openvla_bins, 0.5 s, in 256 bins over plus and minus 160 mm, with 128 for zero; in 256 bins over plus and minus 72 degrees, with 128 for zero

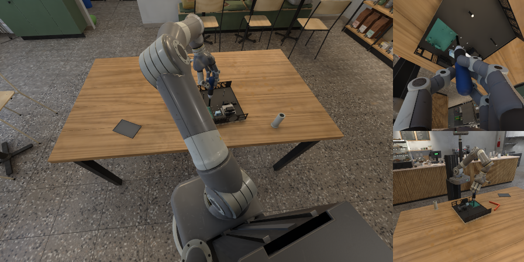R 75 -265 843, 34 64 69, 63 -70 34, 25, tips 0 -16 175, 30 5 173, 0 32 180, -30 9 175. Base. Head -22 57. Camera 781, 0 -55 -84

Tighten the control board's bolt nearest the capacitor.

128 129 129 128 128 128 17 128 129 128 128 128 128 128 127 128 128 130 129 128 128 128 128 128
